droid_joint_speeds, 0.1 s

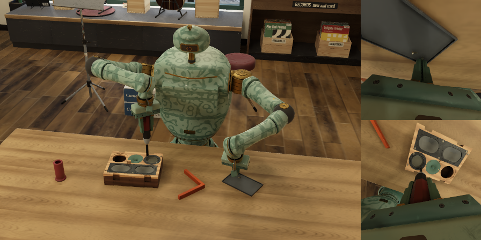R joints 137 35 -104 105 -100 105 -4, 507 -141 201, 2 1 -100, 61 -79 1, 31. L joints 103 43 -97 92 -123 125 -7, 494 256 18, -42 9 -90, -22 -98 0, 2. Torso joints 166. Base. Camera 1923 235 1089, -85 -14 -50, -16 99 1

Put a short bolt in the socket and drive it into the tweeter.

[0.00, 0.00, 0.00, 0.00, 0.00, 0.00, 0.00, 0.81, 0.00, 0.00, 0.00, 0.00, 0.00, 0.00, 0.00, 0.98, 0.000, 0.000, 0.000, 0.00]
